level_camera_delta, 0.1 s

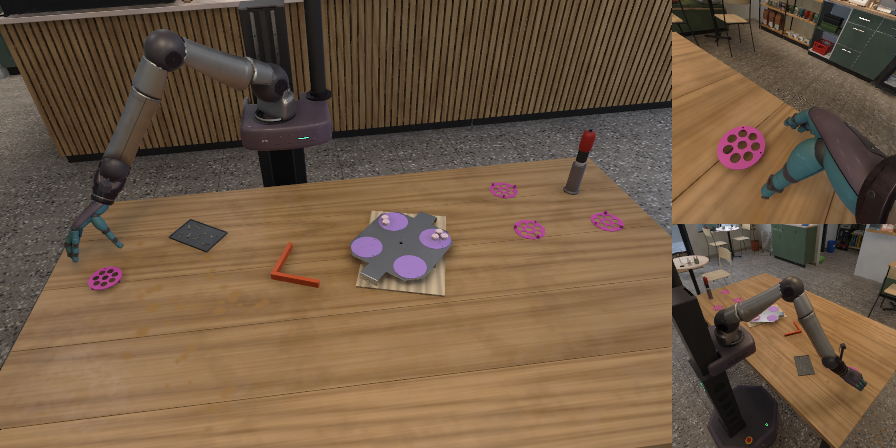R -694 827 951, 18 91 -38, -91 0 -41, 96, tips 15 -12 123, 21 103 125, 4 106 125, -12 107 122, -28 104 102. Base. Camera 877, -3 62 78, 100 4 0

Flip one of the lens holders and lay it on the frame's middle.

R502500494503501502500t500502501i500501500m500499500r500498500l500499501 B500500500
